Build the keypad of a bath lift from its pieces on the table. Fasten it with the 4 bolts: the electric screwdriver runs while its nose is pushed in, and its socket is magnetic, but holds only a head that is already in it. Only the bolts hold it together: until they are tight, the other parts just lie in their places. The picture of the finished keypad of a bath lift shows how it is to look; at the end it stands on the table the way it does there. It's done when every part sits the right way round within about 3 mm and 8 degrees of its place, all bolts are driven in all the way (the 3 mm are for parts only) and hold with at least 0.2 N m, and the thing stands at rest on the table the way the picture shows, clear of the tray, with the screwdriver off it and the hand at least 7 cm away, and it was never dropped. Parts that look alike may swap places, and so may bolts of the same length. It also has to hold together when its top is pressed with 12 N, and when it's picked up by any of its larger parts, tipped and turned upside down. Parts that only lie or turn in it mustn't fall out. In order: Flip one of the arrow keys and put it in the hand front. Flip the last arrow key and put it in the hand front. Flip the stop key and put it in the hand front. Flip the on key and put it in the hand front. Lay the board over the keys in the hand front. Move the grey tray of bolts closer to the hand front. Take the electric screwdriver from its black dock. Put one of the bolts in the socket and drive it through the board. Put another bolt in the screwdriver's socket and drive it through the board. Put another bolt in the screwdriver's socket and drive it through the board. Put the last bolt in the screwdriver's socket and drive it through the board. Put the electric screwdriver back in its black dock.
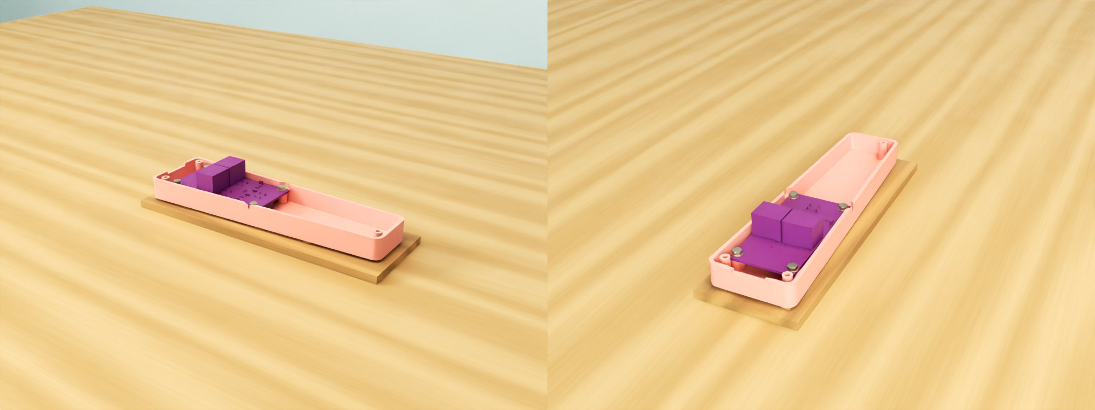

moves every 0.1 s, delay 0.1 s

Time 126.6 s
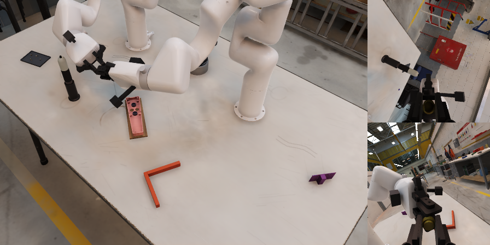C549 R430674460560500420428543445019e437608580 L434674454411523540465410475018e561607483

hold
hold
hold
R496500506 L503500496499500500500
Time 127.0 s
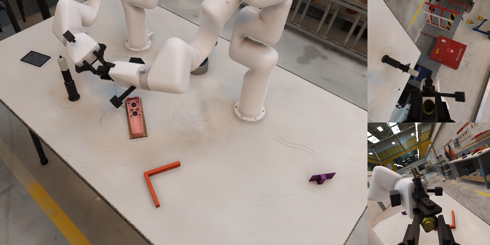C549 R430674460560500420428542445028e437608580 L434674454411523540465410475018e561607483

R488500516 L508500488
R479500527504501502500 L502505486494501499500
R478501537510500504500 L487512492486502497500
R477502544516500506500 L472517502480503496500
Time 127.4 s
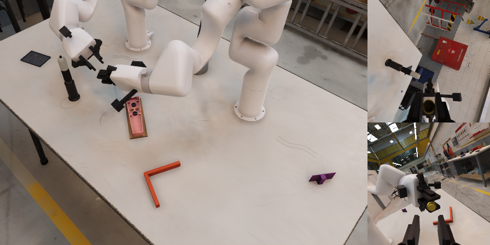C549 R425674469560504420427543447028e438607584 L434676450412526540464409481018e561607482

R477505549522501508500e520500544 L465518506478503495500
R480505549525501510500 L465520510477504495500
R480505550527502511500 L466523514474506494500
R480506551527503511500 L473529516471508493500
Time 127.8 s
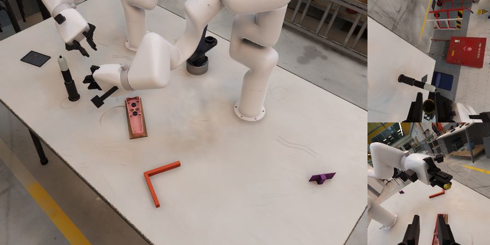C549 R416676489556535425421549463028e447607601 L421684453417543534458410513018e553608475

R480507551526504510500 L481530518470509492500
R480508552524504509500 L491531520471510492500
R481508552522504508500 L499531521472511491500
R481508550519505507500 L508529520474511492500
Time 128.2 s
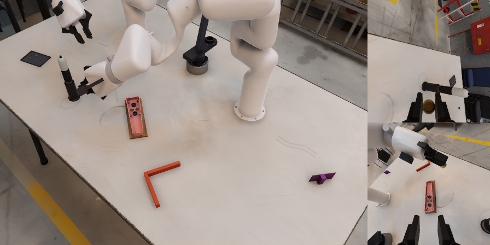C549 R408679510545565439413547485028e458611613 L415696460427564523454429553018e543611471

R479510550517506506500 L515528520477511492500
R479511548515506504500 L520525517480511492500
R480511548514506503500 L522523514483510492500
R480510548513506503500 L523521514486509493500
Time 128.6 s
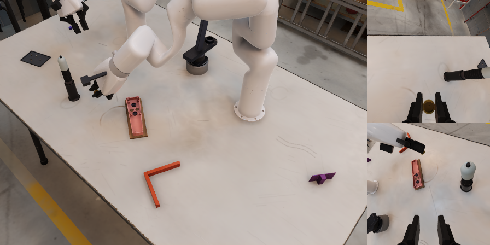C549 R400683531536580452410542504028e467614616 L421707467438578511458456579018e541611474

R480511549512506504500 L523519514488508494500
R480512549512506504500 L523516512489507495500
R480514548512507503500e508500489 L524516511491507495500
R480514548511507503500 L523514510492507495500
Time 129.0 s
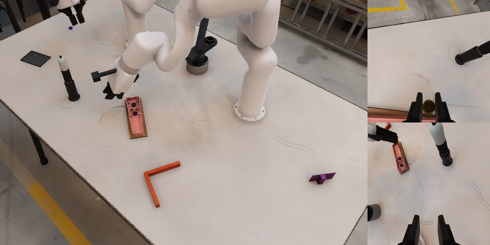C549 R390689554526590464409535521028e473615613 L432716473446584503466476591018e545610478

R482515547510507503500 L520512508493506495500
R482515548510507503500 L518511508494505496500
R483516549510507503500 L519511509494505495500
R482516549509507503500 L520512510494506495500
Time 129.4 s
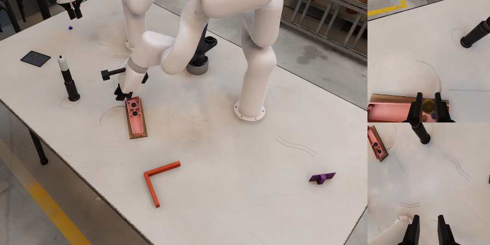C549 R384694572520594473410529533028e474615611 L440721476451587499471485595018e547609479

R482516547508507503500 L519511508494505496500
R481517547508508504500 L519515509494505495500
R480518547508508504500 L517516506495504496500
R481519546508508504500 L513518506497504497500
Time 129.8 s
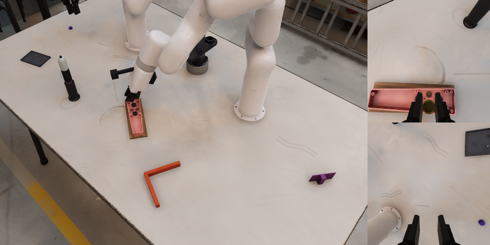C549 R376702594513598482414520547028e470613606 L449727480457590494478497598018e549609480

R482519544508507504500 L508519504498503498500
R481521546508508504500 L503518502
R481522545507508504500 L501517502499500499500
R482521544506507504500 L499510500
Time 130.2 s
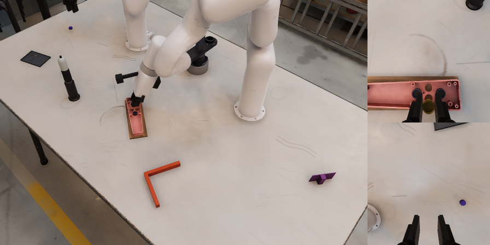C549 R369710611508599490419512557028e464610604 L451733481459591493481499598018e544610480

R482521544506507504500 L501507501
R483521541506507504500
R485518535505506504500
R489518526504505503500
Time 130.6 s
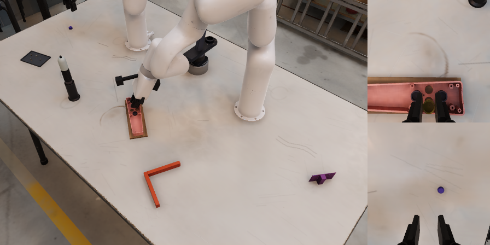C549 R362718628503600497424504565028e452608601 L451736481459591492480499598018e541611481

R493517515
R497514507502501501500
L500500500
hold
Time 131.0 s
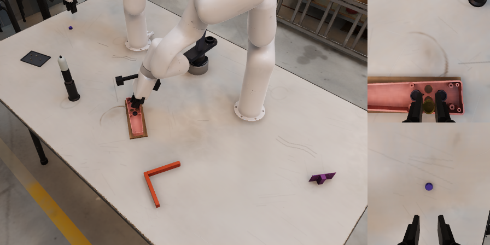C549 R360724634501600500427501568028e443607600 L451736481459591492480500598018e541611481

hold
hold
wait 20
L500501500
L500503500500501500500
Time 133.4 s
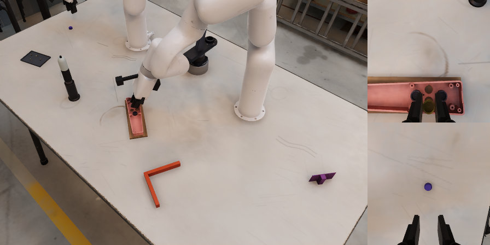C549 R360724634500600500427500568028e443607600 L451735481459591492480500598018e541611481

L500505500
L500505501
L500506500
L500507500500500501500
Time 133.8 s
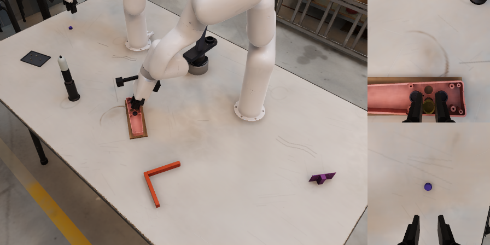C549 R360724634500600500427500568028e443607600 L451737481459591493481500598018e539611482

L500506500
L500504500
L500504499
hold
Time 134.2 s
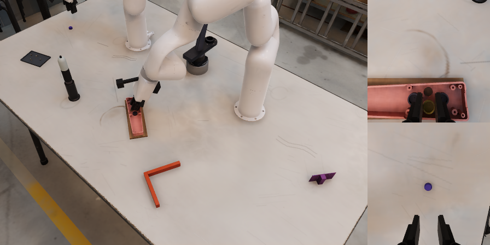C549 R360724634500600500427500568028e443607600 L451740481458590492481499598018e536613485

L500502500
L500501500
L499501500
hold
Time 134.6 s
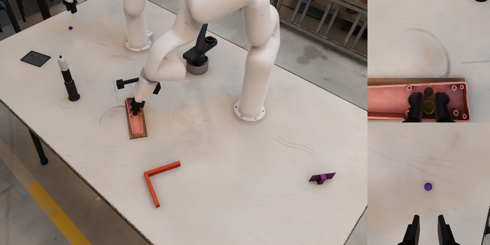C549 R360724634500600500427500568028e443607600 L450740481458590492481499598018e535613485

hold
L499501500500500501500
L500503500
L500502500500500502500e490509531
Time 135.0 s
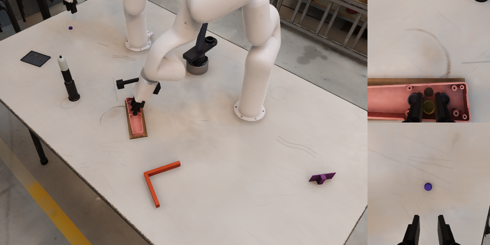C549 R360724634500600500427500568028e443607600 L450740481457590492481499598018e535613486

Le491511536
L499502500499500502500
hold
L499501500499500502500
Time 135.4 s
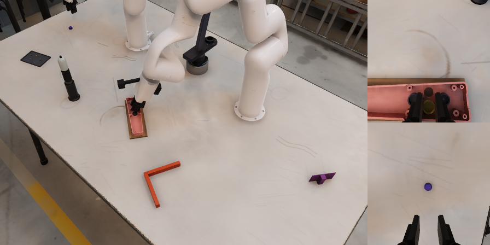C549 R360724634500600500427500568028e443607600 L451740481455589492481499598018e533616497

L500502500
L500502500499500502500
L500502500500500503500
L500501500500500503500
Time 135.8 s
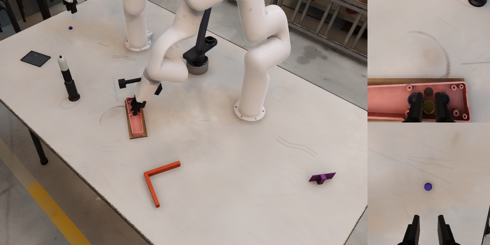C549 R360724634500600500427500568028e443607600 L451740481452587491481500598018e533619504

hold
hold
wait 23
L500501500500500500514
L500501500500500500505
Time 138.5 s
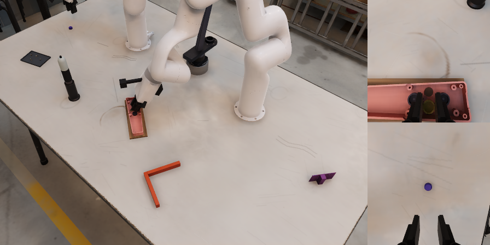C549 R360724634500600500427500568028e443607600 L451740481451587491481499598018e532621509

hold
hold
L499499500
L499495500
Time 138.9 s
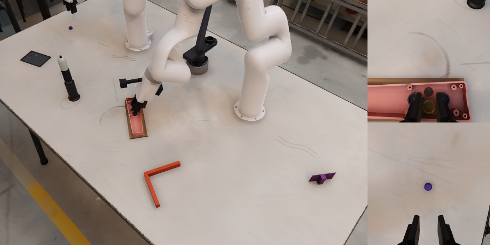C549 R360724634500600500427500568028e443607600 L451740481451587491481499598023e532621509

L500491501
L500489501500500499500
L501494501500500497500
L501498500501499495500e511482447
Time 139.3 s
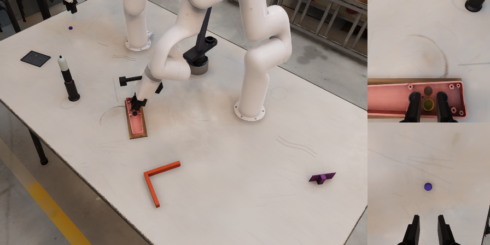C549 R360724634500600500427500568028e443607600 L451737481451587491481499598023e536615500

L501494500501500495500
L497487499501500496500
L500492500501501494500
L503498500501501492500
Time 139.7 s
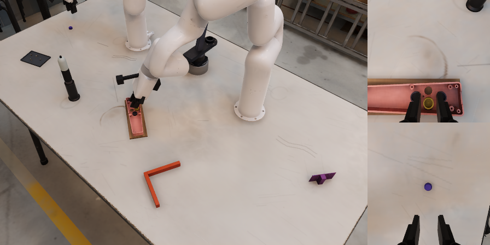C549 R360724634501600500427500568028e443607600 L450734481456590492480499598023e541611483

L501497499502500493500
L502498501502500491500
L501498501502500490500
L500497501502500489500
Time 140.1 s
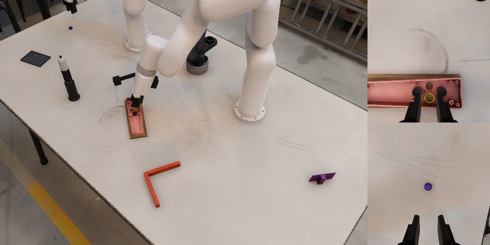C549 R360724634500600500427500568028e443607600 L451734480468595494481500598023e544610480

L502498500502500487500
L501497501502500487500
L501497501502500487500
L501496500503500487500
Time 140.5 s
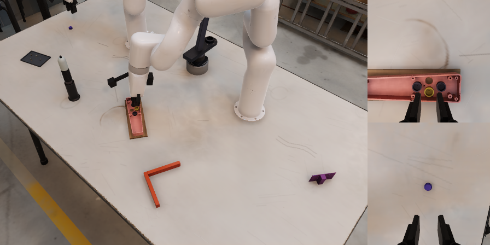C549 R360724634500600500427500568028e443607600 L452732481487599498481500598023e542610480

L500495500503500489500
L500498501501500493500
hold
hold
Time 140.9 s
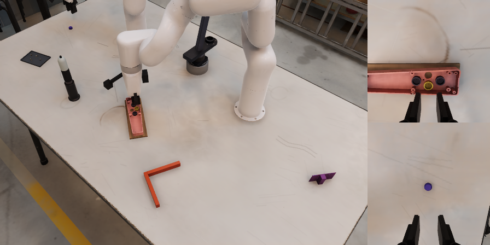C549 R360724634500600500427500568028e443607600 L452731481500600500481500598023e539612480

hold
hold
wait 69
R500503499500498500500
R497509497500491500500
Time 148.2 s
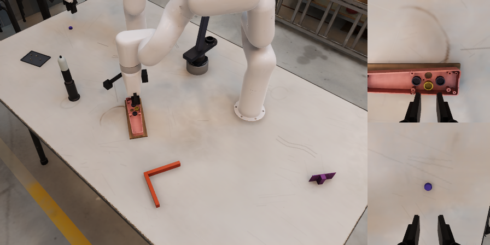C549 R360725634500600500426500567028e442607600 L452731481500600500481500598023e539612480

R495517493500483500500
R491523490500477501500
R491527489500474500500
R491525489500475500500
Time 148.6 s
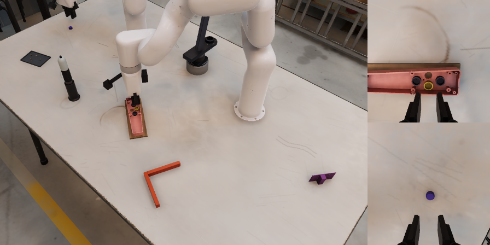C549 R357734630501600500409501542028e432608598 L452731481500600500481500598023e539611480

R492520491500481501500
R494517494500488501500
R497513497500493500500
hold
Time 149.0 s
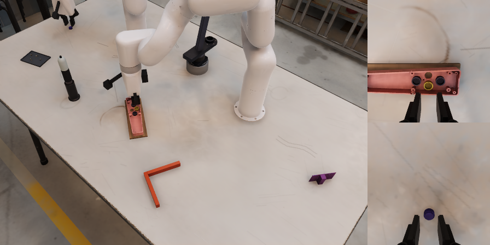C549 R355741628501600500403501523028e423610595 L452731481500600500481500598023e539611480

R500501500
R500500500
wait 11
R500501500
R501503500
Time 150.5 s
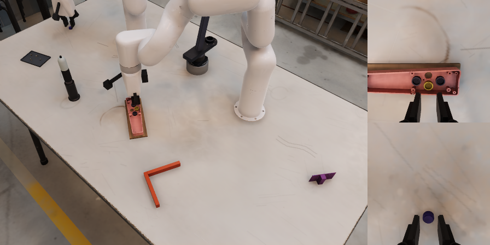C549 R354741628500600500403500522028e423610595 L452731481500600500481500598023e539612480

R502506500
R501508500
R500507500
R499504500
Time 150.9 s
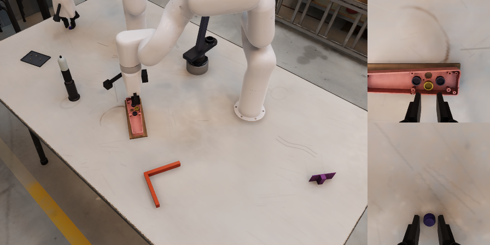C549 R355744628501600500403501522028e421611594 L452731481500600500481500598023e539611480

R500503501
hold
R500500500
R500500500500500500484
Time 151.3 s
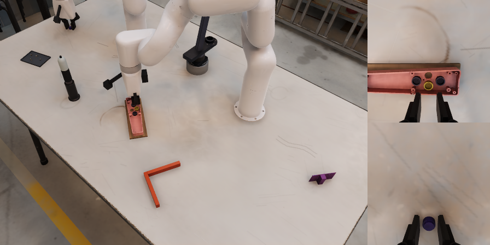C549 R355745628500600500403500522028e419611594 L452731481500600500481500598023e539611480

hold
hold
hold
hold
hold
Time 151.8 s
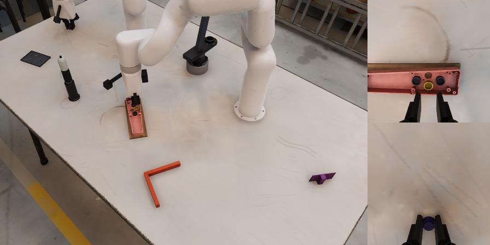C549 R355745628500600500402500522019e419611594 L452731481500600500481500598023e539612480

hold
hold
R500500500500500500490
hold
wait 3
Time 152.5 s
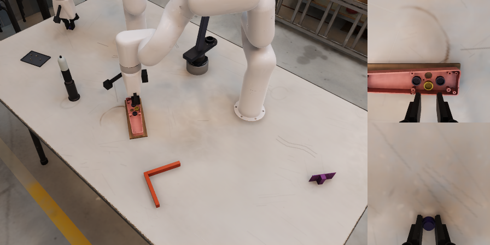C549 R355745628500600500402500522018e419611594 L452731481500600500481500598023e539612480

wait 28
R500499500 L500499500500500500505
R501490499 L500492499501499501500
R502477498 L500482497501497502500
R509467491497499498500 L498472491504492507500
R520464481494498495500 L496467485508485513500
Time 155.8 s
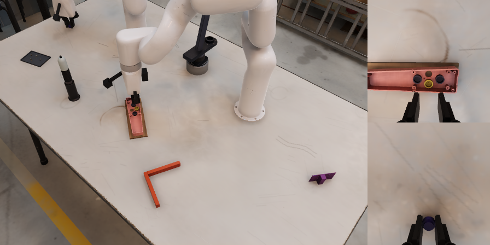C549 R355740627500600500403500522018e425609595 L451727481499600501479499598029e542611480

R528468473492498494500 L495466479511480517500
R532473469491497493500 L496466480513480518500
R534477467490496492500 L496467479514480517500
R535476465490497492500 L496467479516480516500
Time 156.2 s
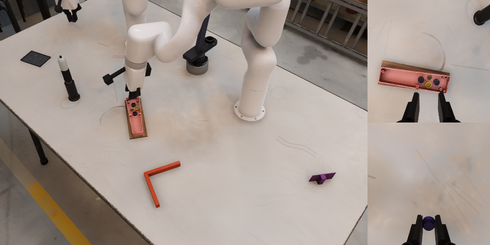C549 R367726615508599489402510518018e451608602 L450712473472595514456474586028e560607480

R535477465490497492500e537506506 L495471480517482515500
R536477464489496492500 L495472480518483515500
R534477463489496492500 L494471480519483514500
R532478461489497492500 L494471480521484514500
